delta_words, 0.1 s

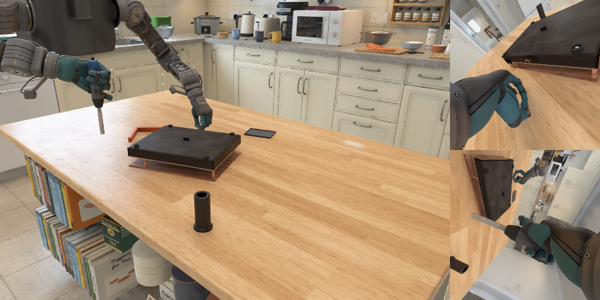R -286 212 915, 84 33 -42, 44 4 90, 0, tips 65 96 78, 21 32 75, 5 29 62, -11 30 64. L -100 498 1412, 0 100 -2, -57 2 82, 0, tips 18 -40 106, 22 -53 107, 6 -45 63, -10 -43 56. Base. Camera 521, 0 38 92, 100 1 0

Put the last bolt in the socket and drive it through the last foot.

R up 1 tipaway 0t499499502i500501495m500503496r500503496 L right 9 away 3 ccw 10t502495498i499507495m500500500r500500501 B500500500
